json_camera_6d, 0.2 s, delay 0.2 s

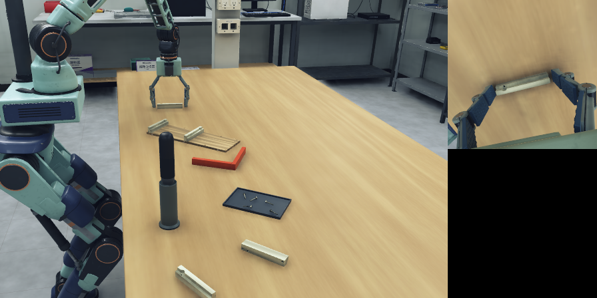R -216 -180 1801, -2 92 40, 99 -3 12, 114. Base. Camera 1330, 2 -92 -40
{"arm": {"position": [-0.216, -0.180, 1.801], "rotation": [-0.125, -0.395, 0.910, 0.992, -0.031, 0.123], "gripper": 0.114}, "base": [0.000, 0.000, 0.000]}

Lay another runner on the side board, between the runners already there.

{"arm": {"position": [-0.216, -0.180, 1.801], "rotation": [-0.125, -0.395, 0.910, 0.992, -0.031, 0.123], "gripper": 0.092}, "base": [0.000, 0.000, 0.000]}
